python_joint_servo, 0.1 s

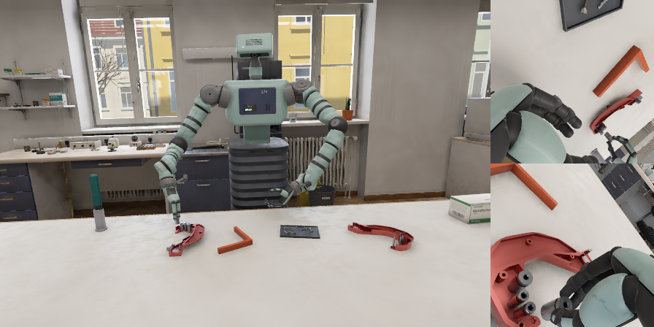R joints 12 35 -7 77 66 -58 -6, 478 -371 72, 1 2 -100, 95 31 1, 11, tips 13 28 104, 17 52 104, 4 51 105. L joints 54 33 -113 76 -98 -41 3, 407 9 109, 32 -88 34, -12 32 94, 32, tips 12 -17 104, 18 -62 105, 3 -61 105. Torso joints 373. Base. Camera 1556 -149 515, -97 5 -22, 6 100 -3
right.servo_j([0.211, 0.612, -0.122, 1.337, 1.152, -1.018, -0.113])
right.gripper.move(0.011)
right.move_thumb(0.013, 0.028, 0.104)
right.move_index(0.017, 0.052, 0.104)
right.move_middle(0.004, 0.051, 0.105)
left.servo_j([0.942, 0.570, -1.964, 1.334, -1.702, -0.720, 0.060])
left.gripper.move(0.032)
left.move_thumb(0.012, -0.017, 0.104)
left.move_index(0.018, -0.062, 0.105)
left.move_middle(0.003, -0.061, 0.105)
torso.move(0.373)
base.move(0.000, 0.000, 0.000)

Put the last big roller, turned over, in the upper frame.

right.servo_j([0.206, 0.611, -0.120, 1.341, 1.149, -1.009, -0.119])
right.gripper.move(0.000)
right.move_thumb(0.014, 0.036, 0.102)
right.move_index(0.017, 0.045, 0.102)
right.move_middle(0.003, 0.048, 0.103)
left.move_index(0.017, -0.062, 0.105)
left.move_middle(0.003, -0.062, 0.105)
